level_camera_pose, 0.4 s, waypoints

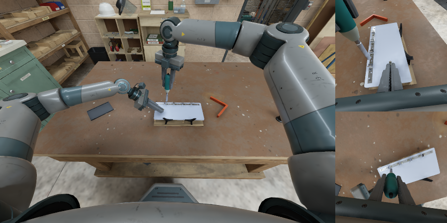R 0 391 511, -5 100 -1, 86 4 -51, 32. L -40 530 450, 71 70 -1, -1 1 -100, 3. Base. Camera 591, 0 77 64, 100 0 0
R500598378495600499586504449032 L490633363571570499499501400003 B500500500

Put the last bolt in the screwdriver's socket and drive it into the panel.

R508597368467594500581529449000 L490634362571571499499500400000
